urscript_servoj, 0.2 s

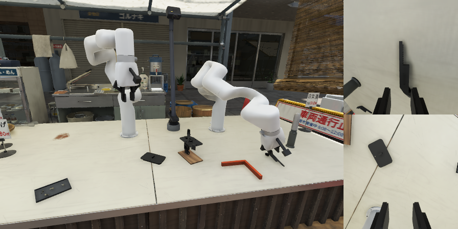R joints 53 -35 -35 123 -19 86 -5, 400 -300 340, 0 0 -100, 50 -87 0, 33. L joints 62 59 -72 113 28 62 -24, 524 422 71, -25 48 -84, -9 -88 -47, 28. Camera 1206 -245 491, -94 18 -29, 18 98 2
servoj([0.9271, -0.6048, -0.6067, 2.1505, -0.3299, 1.5089, -0.0956]) # right
rq_move(161) # right
servoj([1.0892, 1.0286, -1.2600, 1.9694, 0.4962, 1.0823, -0.4148]) # left
rq_move(176) # left

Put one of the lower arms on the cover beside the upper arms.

servoj([1.0609, 1.0648, -1.2248, 1.9670, 0.5357, 1.0420, -0.4218]) # left
rq_move(177) # left
